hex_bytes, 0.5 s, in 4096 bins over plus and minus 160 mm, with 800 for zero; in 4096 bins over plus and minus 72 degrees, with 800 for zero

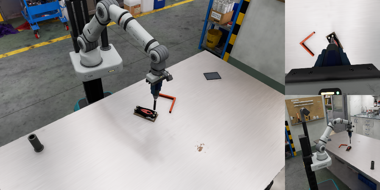R 86 736 785, 0 100 0, -77 0 -63, 34. Base. Camera 979, 1 70 71, 100 -2 0

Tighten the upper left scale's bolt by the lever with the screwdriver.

8277EB9DA800800800FFF800800800
